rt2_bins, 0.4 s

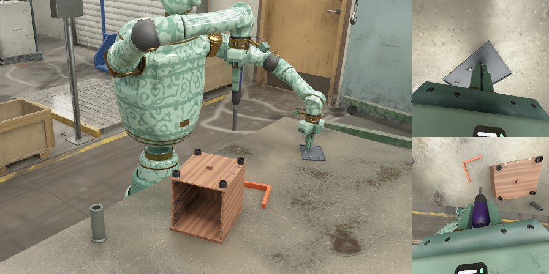R 480 -112 411, 0 0 -100, 34 -94 0, 31. L 507 423 22, 0 -1 -100, 31 95 -1, 2. Base. Camera 1248 -1213 809, -58 71 -40, 77 64 3

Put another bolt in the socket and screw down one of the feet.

0 128 128 128 128 128 128 207 127 107 148 114 123 82 244 128 128 128
